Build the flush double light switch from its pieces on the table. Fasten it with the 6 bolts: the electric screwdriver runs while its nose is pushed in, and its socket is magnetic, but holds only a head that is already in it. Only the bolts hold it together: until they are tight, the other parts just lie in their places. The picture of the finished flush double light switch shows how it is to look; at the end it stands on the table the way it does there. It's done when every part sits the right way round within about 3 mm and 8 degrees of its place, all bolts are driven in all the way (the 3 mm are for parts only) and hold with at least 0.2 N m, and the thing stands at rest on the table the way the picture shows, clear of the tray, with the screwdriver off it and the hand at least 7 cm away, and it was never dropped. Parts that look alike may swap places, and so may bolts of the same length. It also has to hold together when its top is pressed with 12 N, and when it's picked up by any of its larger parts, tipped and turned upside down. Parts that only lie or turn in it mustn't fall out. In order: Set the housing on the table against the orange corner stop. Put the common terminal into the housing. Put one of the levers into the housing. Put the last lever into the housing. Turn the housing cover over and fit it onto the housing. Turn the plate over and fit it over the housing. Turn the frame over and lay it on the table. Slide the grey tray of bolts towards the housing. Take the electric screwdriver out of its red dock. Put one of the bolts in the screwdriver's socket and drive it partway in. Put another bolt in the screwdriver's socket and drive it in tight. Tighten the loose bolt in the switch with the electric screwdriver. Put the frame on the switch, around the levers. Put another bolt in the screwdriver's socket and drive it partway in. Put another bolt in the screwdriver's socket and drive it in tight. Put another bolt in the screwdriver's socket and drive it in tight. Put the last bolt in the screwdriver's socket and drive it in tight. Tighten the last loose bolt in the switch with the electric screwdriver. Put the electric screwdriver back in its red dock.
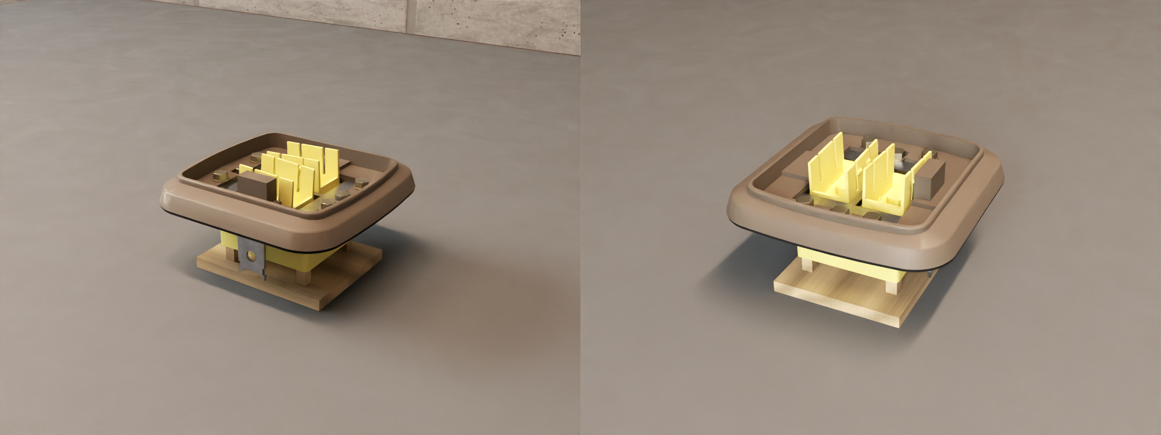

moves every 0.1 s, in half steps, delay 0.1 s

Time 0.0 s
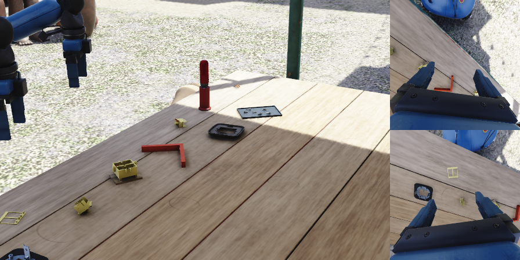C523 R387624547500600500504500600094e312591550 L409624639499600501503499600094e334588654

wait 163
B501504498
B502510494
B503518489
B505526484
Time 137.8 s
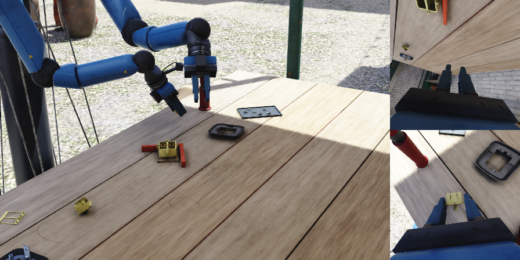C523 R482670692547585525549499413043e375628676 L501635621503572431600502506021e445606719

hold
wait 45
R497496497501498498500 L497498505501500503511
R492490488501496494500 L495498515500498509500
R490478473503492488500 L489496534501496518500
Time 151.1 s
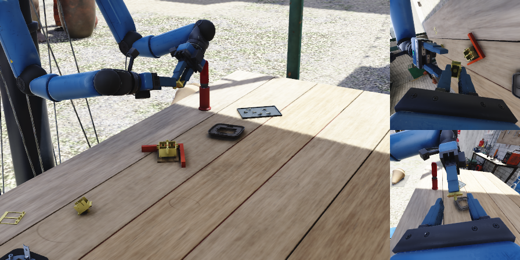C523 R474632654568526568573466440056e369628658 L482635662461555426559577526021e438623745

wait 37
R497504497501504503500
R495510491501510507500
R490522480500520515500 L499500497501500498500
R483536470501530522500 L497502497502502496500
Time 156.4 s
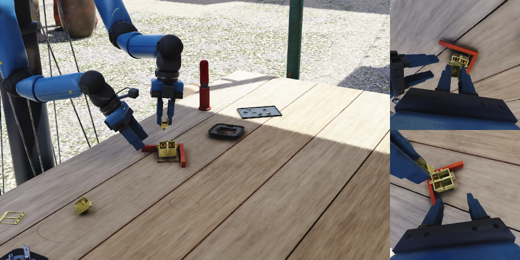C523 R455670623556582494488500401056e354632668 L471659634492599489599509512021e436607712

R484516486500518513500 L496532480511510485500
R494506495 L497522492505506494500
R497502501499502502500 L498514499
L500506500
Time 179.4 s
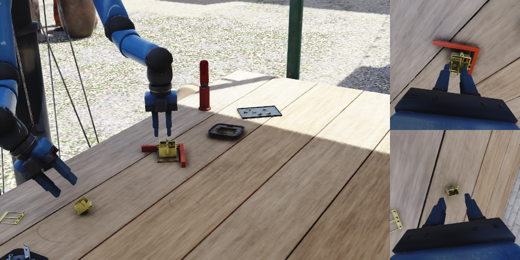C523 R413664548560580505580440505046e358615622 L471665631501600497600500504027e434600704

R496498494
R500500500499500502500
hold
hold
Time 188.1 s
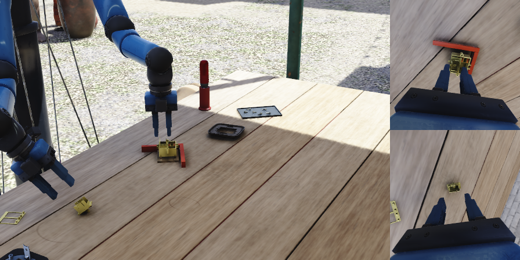C523 R414665548559580505580440507046e358614621 L471665631501600497600500504027e434600704

R524536511500502500500
R525538512
R524534509
R522528506
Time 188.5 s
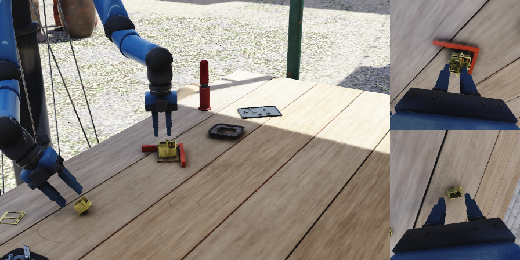C523 R419673550559580505580440506046e361614622 L471665631501600497600500504027e434600704

R516524503
R511518501
R507510499
hold
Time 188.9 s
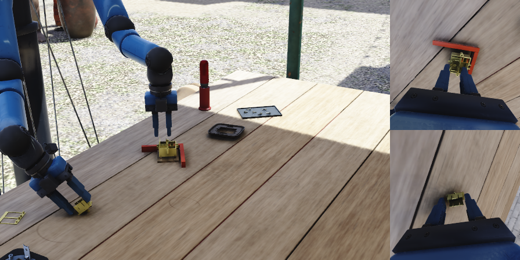C523 R422678550559580505580440506046e362613621 L471665631501600497600500504027e434600704

R502500501
R500500500500500500460
R500500500500500500460
R500500500500500500460
hold
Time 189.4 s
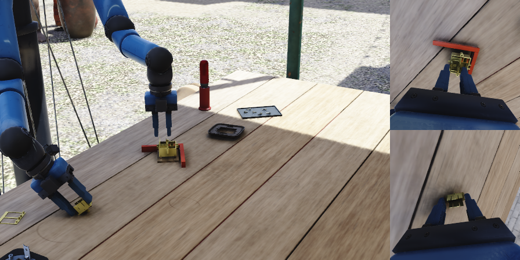C523 R422678550559580505580440507046e362612620 L471665631501600497600500504027e434600704

R499500502500500500460
hold
R499500502
R499494502
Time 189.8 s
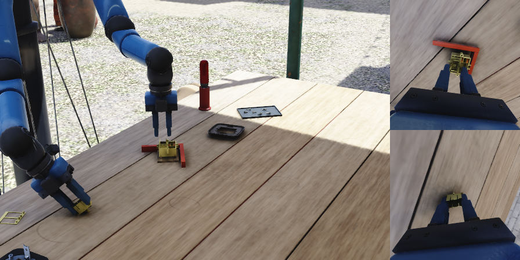C523 R423678550560580504580440507032e362613621 L471665631501600497600500504027e434600704

R499484502
R500468500
R500458500
R502460501
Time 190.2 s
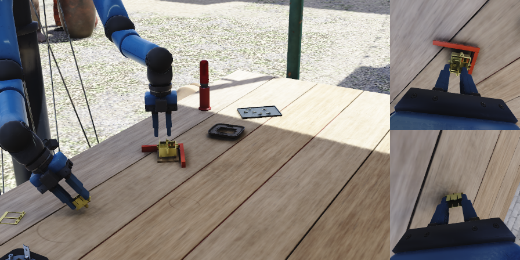C523 R422674550559580504580440506032e362614622 L471665631501600497600500504027e434600704

R501466503
R502478501
R500490500
hold
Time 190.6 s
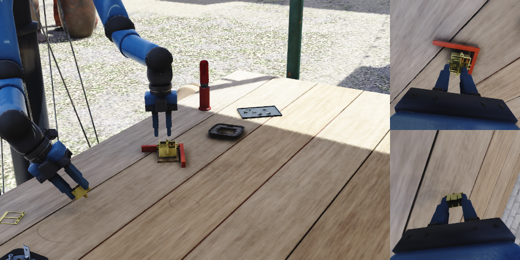C523 R423667551559580505580440506032e362614623 L471665631501600497600500504027e434600704

hold
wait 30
R501498503 L498498499498500499500
R506494511503496495500 L495492496495500497500
R512490526505492489500 L491482491486504498500
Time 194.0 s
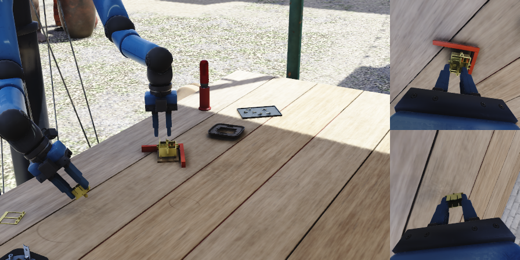C523 R423667551559580505580440506032e362614623 L471665631501600496600499504027e434601704

R523484546510484478500 L483466484471508496500
R534476569514476469500 L477452478461510493500
R542470586516472461500 L471440473453512492500
R548466593518468456500 L467432467447514491500
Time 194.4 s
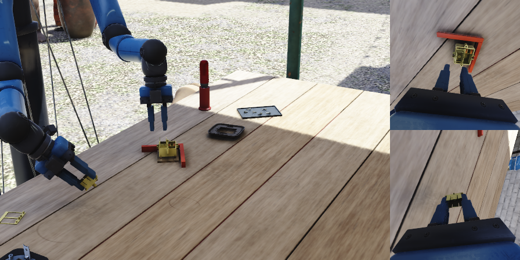C523 R428664560570570518569428510032e361616625 L467658627504597477600496500027e429610712

R549464595521466455500 L462428463442516491500
R547464599521466455500 L462428463442516491500
R545464598520468456500 L465432466446514493500
R541466592519470458500 L469438472452512493500
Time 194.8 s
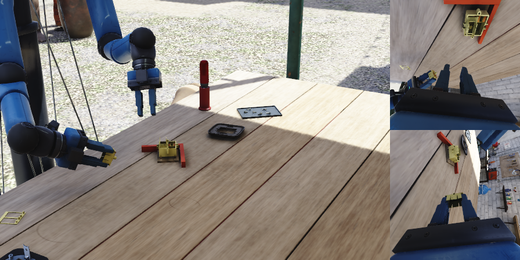C523 R440656584580535548534407511032e363618628 L458641618505576435599486491027e421622726

R535470576516474466500 L476452480465508495500
R525478556512480475500 L485468489478506496500
R514486531507488485500 L494484495487504499500
R508494512503494493500 L497494497
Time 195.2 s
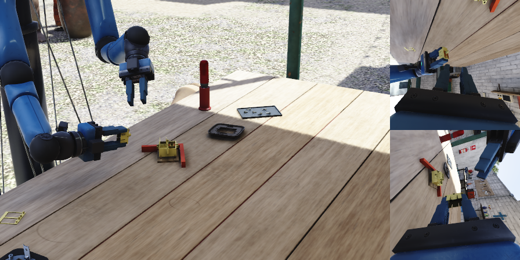C523 R446650599576510564510401504032e368616628 L454632615503559419597480489027e419624730

R503498503
L500500500
hold
hold
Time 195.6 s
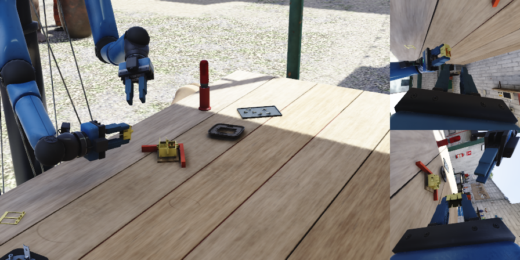C523 R447650600575508566508400504032e369615627 L454632614503558419597480489027e419624730

hold
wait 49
R503492503497498501500 L499506506502500501500
R505484509492496503500 L502516514504504502500
R511476518481492507500 L504534528505508504500
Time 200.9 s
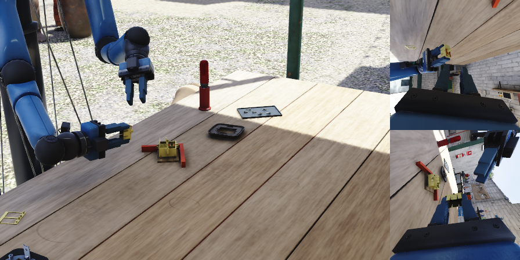C523 R448649601574510566509401505032e368616629 L454633615502559419597480489027e419625731

R518470528473486512500 L505552542508510506500
R528474535465482515500 L507566556510514507500
R536484541457478517500 L507576565513518510500
R536492541451476519500 L510580569513518510500
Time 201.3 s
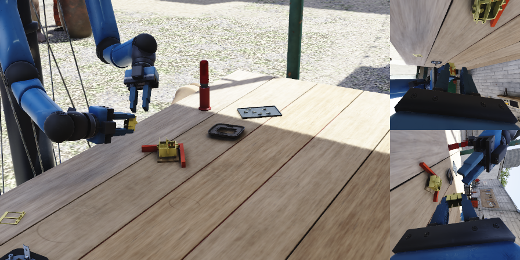C523 R451644606567529569515404525032e370618633 L455643624494563423597485480027e419626736

R535498538451474519500 L510580569513518510500
R533504537451474519500 L510574564513516510500
R531508538451476519500 L512566556512514508500
R532512537451476519500 L510548540508510506500
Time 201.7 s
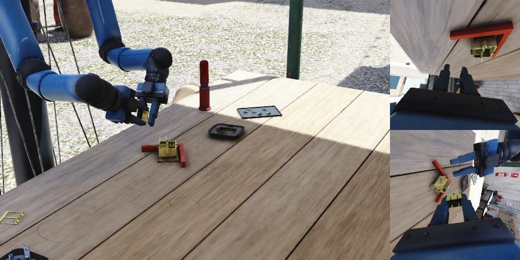C523 R459643614547563563519424562032e379617636 L457661639478569431594496466027e420628742

R534514536451476521500 L506530525505506504500
R536518532451476521500 L503514512
R534522531451474519500
R533526529451476519500 L500500500
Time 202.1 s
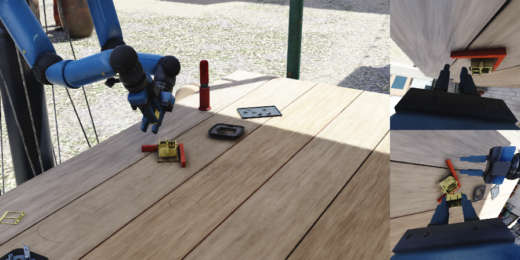C523 R467646622525588540515455588032e389614643 L459668645472570435592500461027e422628743

R532530526451478519500
R529540522457478517500
R525550523462480515500
R519552516472486509500
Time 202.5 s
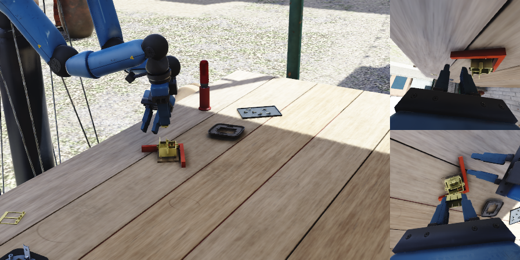C523 R474654628506599509501491600032e398611653 L459669645472571435592500461027e422628743

R514548509482492505500
R507536503
R503522499
hold
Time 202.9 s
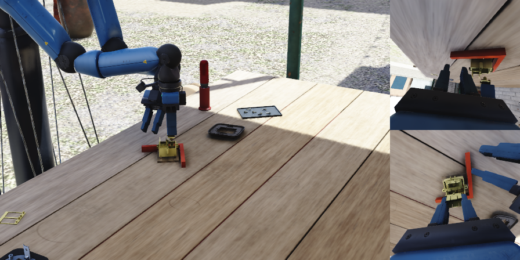C523 R478664631500600495494505600032e401610657 L459669645472571435592500461027e422628743

R498504499
hold
hold
hold
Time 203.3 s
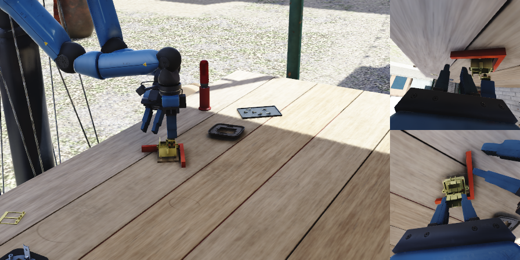C523 R478665630501600495494505600032e401610657 L459669645472571435592500461027e422628743

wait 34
R501498503
hold
R499500502499500502500
R499502502
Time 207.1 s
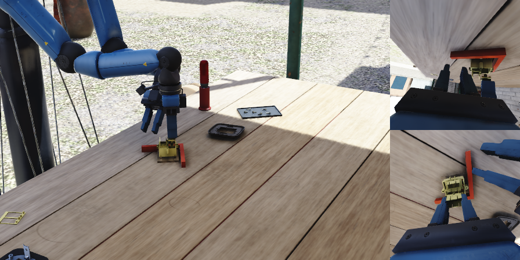C523 R478665631500600495494505600032e401610657 L459669645472571435592500461027e422628743

R501504503
R502506501
R500508500
R497510501
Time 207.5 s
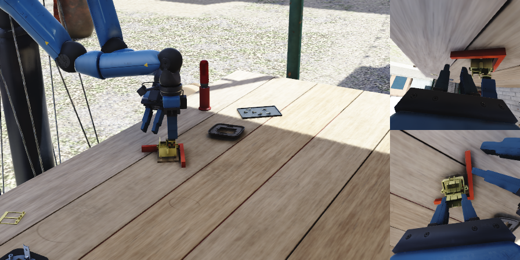C523 R478667631500600495494505600032e402610658 L459669645472571435592500461027e422628743

R497510501
R498510499
R498510499
R500508500
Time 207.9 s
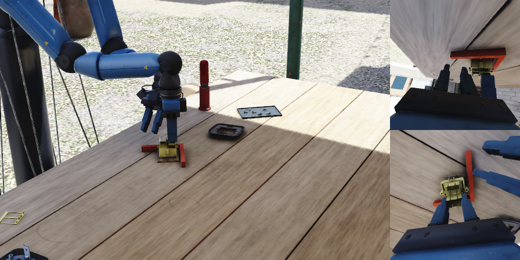C523 R478669631500600495494505600032e401610658 L459669645472571435592500461027e422628743

R500506500
R500504500
hold
R502500501
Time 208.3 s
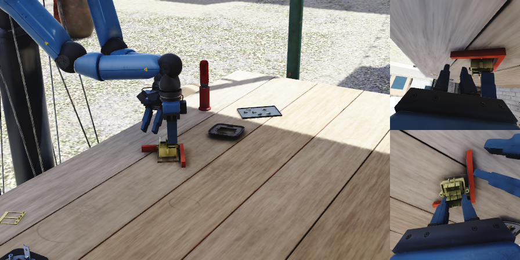C523 R478670631500600495494505600032e401610658 L459669645472571435592500461027e422628743

hold
hold
R500502500
hold
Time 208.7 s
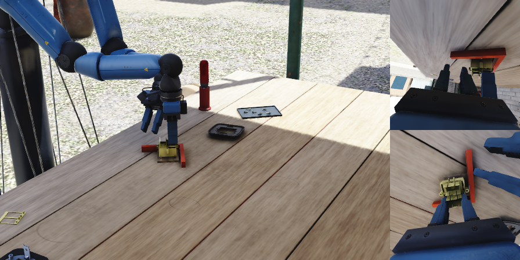C523 R478670631500600495494505600032e402610658 L459669645472571435592500461027e422628743

R499504502
R499504502
R498506499
hold
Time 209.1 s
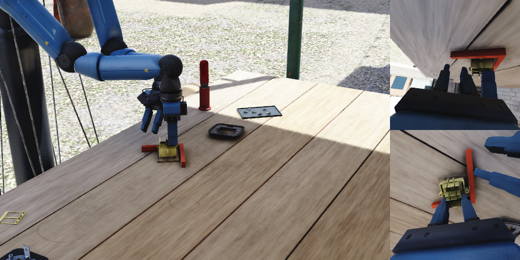C523 R478671631500600495494505600032e401610658 L459669645472571435592500461027e422628743

R500502500
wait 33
R498500499500500500514
R498500499500500500508
hold
hold
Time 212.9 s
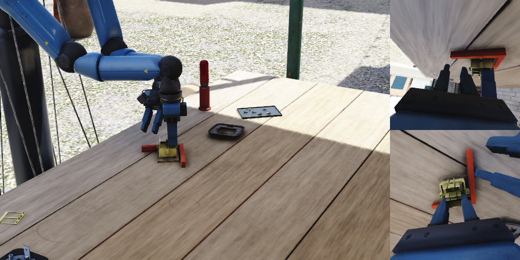C523 R478672631500600495494505600032e401610657 L459669645472571435592500461027e422628743

hold
R499496502
R499488502
R501480503
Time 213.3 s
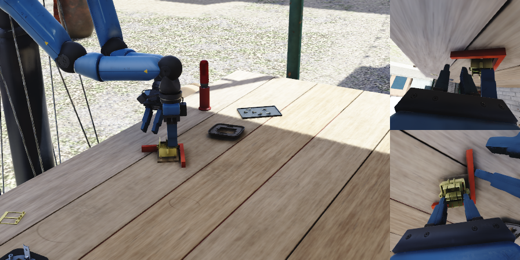C523 R478672631500600495494505600040e401610658 L459669645472571435592500461027e422628743

R502472501
R500470500
R498474499
R497484501
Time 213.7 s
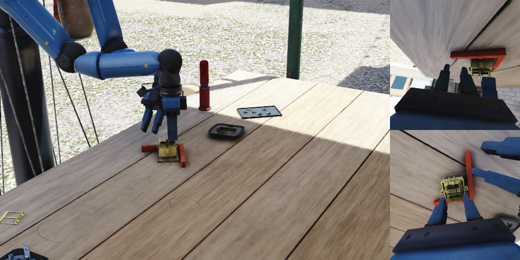C523 R478666631500600495494505600040e401610658 L459669645472571435592500461027e422628743

R499492502
hold
hold
hold
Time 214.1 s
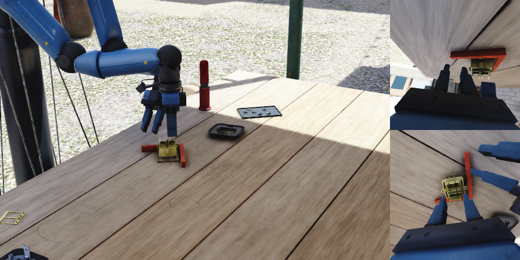C523 R478664631500600495494505600040e401610658 L459669645472571435592500461027e422628743

hold
R500500500
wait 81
R495496496500500500516
R489494490
R473490477500502500500
R457486460
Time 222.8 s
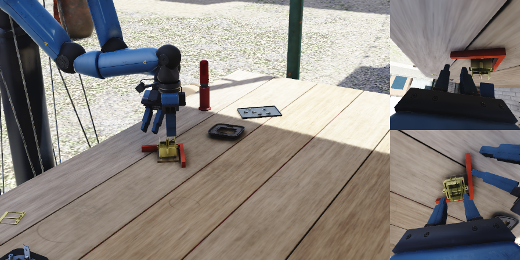C523 R476664630500600495494505600040e400611657 L459669645472571435592500461027e422628743

R442486445502504501500
R430488432502506501500
R425490428
R425494428500504500500
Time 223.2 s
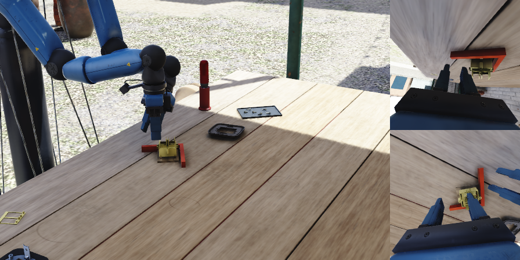C523 R464661619500600496497504600056e393616653 L459669645472571435592500461027e422628743

R426496431502506501500
R424498432502506501500
R424498432500506500500
R424498432500506500500
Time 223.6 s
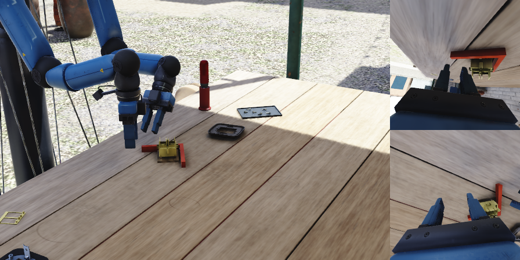C523 R448660603500600497501503600056e383620648 L459669645472571435592500461027e422628743

R424500430502504501500
R423504429502504501500
R424504427499506502500
R428502427499506502500
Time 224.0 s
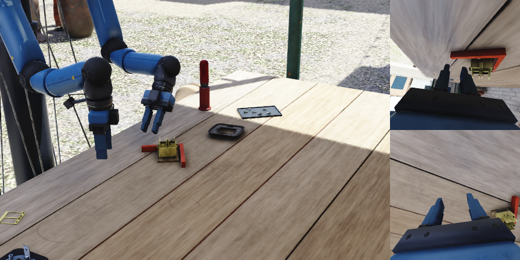C523 R430660587500600498505502600056e376621643 L459669645472571435592500461027e422628743

R430502428500504500500
R425504428500504500500
R424504427500506500500
R423504425500506500500
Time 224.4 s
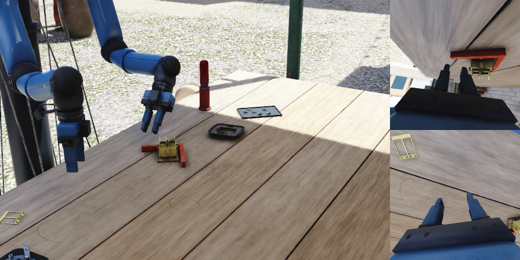C523 R414661571500600499508501600056e370620636 L459669645472571435592500461027e422628743

R424506425502506501500
R425510428
R433512436499504502500
R445514448499504502500
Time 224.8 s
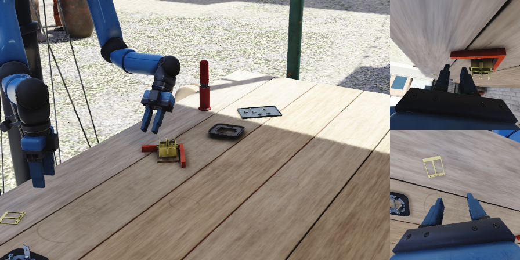C523 R397663554500600500512500599056e365616626 L459669645472571435592500461027e422628743

R461512464
R478508481498502499500
R491504491
hold
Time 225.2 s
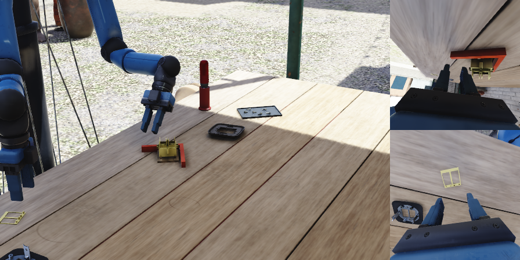C523 R388665545500600500515500599056e362613621 L459669645472571435592500461027e422628743

hold
R500500500
hold
hold
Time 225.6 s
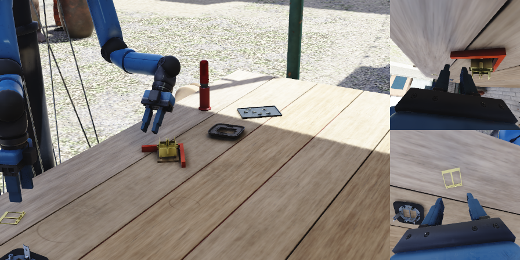C523 R387666545500600500515500599056e362613621 L459669645472571435592500461027e422628743

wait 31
R497504501
R495512502
R490524502
R487536500
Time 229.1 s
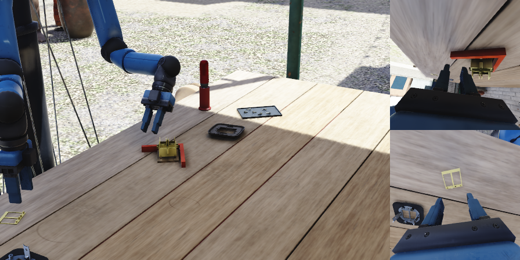C523 R387667545500600500515500599056e362613621 L459669645472571435592500461027e422628743

R487544500
R488546501500498500500
R492540503
R497532503
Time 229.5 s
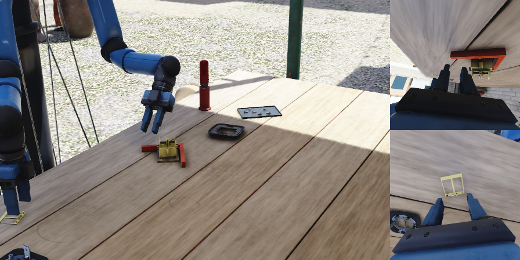C523 R384676545499600500514500599056e360614621 L459669645472571435592500461027e422628743

R499522502
R500514500
R501508498
hold
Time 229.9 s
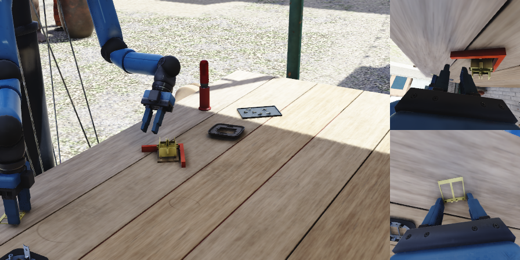C523 R384682546499600500514500599056e360614621 L459669645472571435592500461027e422628743

hold
R500498500500500500460
R499498502500500500460
R500498500500500500460
R500500500
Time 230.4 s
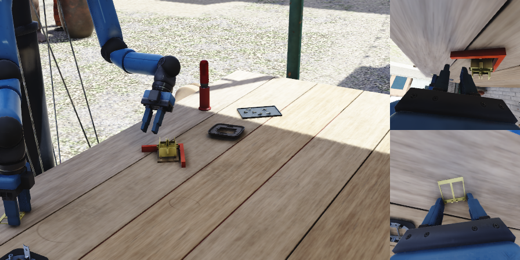C523 R384682546499600500514500599049e360613621 L459669645472571435592500461027e422628743

R500500500500500500460
R500500500500500500490
R500498500500500500490
R500492500500500500490
R500482500
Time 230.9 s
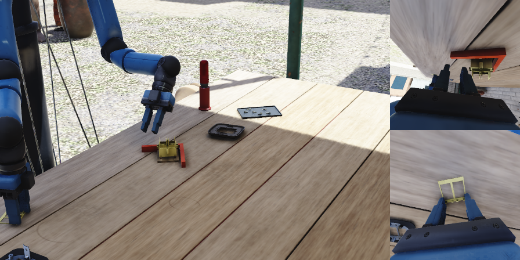C523 R384682545499600500514500599045e360613621 L459669645472571435592500461027e422628743

R499468502
R499460502
R499460502
R500468500
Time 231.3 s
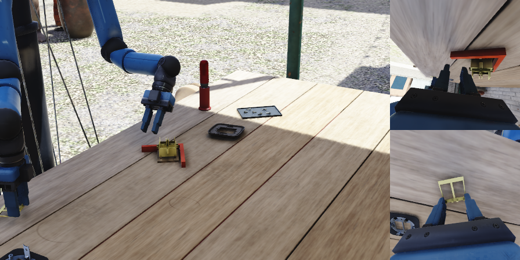C523 R384676546499600500514500599045e360614622 L459669645472571435592500461027e422628743

R500480500
hold
R500498500
R500498500
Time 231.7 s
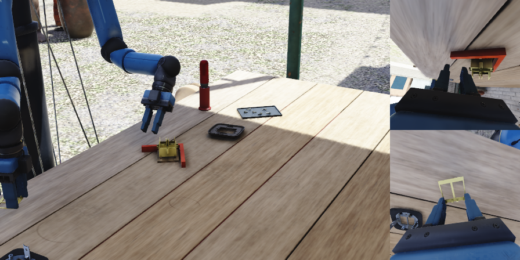C523 R384671546499600500514500599045e360614622 L459669645472571435592500461027e422628743

hold
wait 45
R501498503 L500498500502500501539
R507494510498498495500 L499494497505498504500
R514490517493494486500 L497488492508494510500
